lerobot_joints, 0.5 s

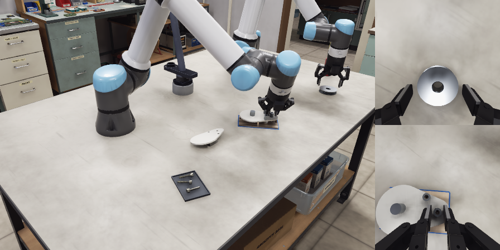R joints 23 27 105 122 61 70, 468 24 59, -32 39 -86, 76 65 1, 22. L joints -23 10 130 139 98 -83, 488 488 41, -7 13 -99, 87 50 0, 85. Camera 1019 -997 628, -61 62 -50, 71 70 0
{"right_j1.pos": 22.9, "right_j2.pos": 26.7, "right_j3.pos": 104.9, "right_j4.pos": 122.2, "right_j5.pos": 61.0, "right_j6.pos": 70.1, "right_grip.pos": 25, "left_j1.pos": -22.5, "left_j2.pos": 10.4, "left_j3.pos": 129.7, "left_j4.pos": 139.0, "left_j5.pos": 97.9, "left_j6.pos": -82.5, "left_grip.pos": 99}

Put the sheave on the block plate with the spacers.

{"right_j1.pos": 22.9, "right_j2.pos": 26.7, "right_j3.pos": 104.9, "right_j4.pos": 122.1, "right_j5.pos": 61.0, "right_j6.pos": 70.1, "right_grip.pos": 25, "left_j1.pos": -22.7, "left_j2.pos": 13.7, "left_j3.pos": 130.9, "left_j4.pos": 143.8, "left_j5.pos": 97.9, "left_j6.pos": -82.7, "left_grip.pos": 100}
